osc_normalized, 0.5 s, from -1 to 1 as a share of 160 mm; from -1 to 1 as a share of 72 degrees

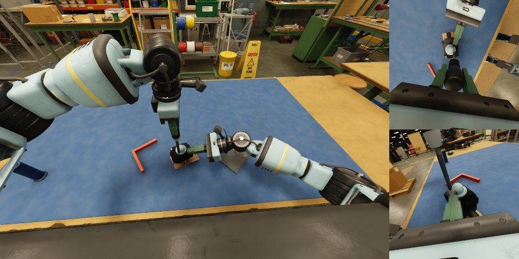R 461 -9 859, 5 95 -29, 100 -5 0, 0. L 456 40 1026, 1 0 -100, -100 0 -1, 35. Base. Head -4 50. Camera 174 -5 1341, 64 -5 -76, -7 -100 0

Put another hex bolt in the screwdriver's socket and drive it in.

[0.000, 0.000, 0.000, 0.000, 0.000, 0.000, 1.00, 0.004, -0.001, -0.011, 0.000, 0.000, 0.000, 1.00, 0.000, 0.000, 0.000, 0.000, 0.000]
